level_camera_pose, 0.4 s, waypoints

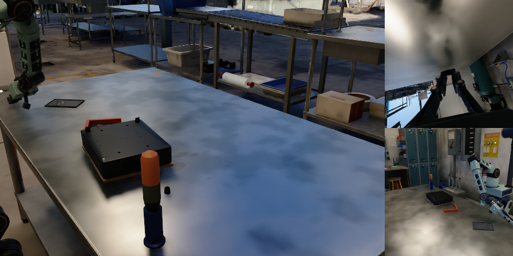R -807 505 1565, -63 51 58, -68 0 -74, 15. Base. Camera 532, 0 38 92, 100 1 0
R298626641437551558432500426015 B500500500

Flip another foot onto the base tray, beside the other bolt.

R297624642459584536432499426009
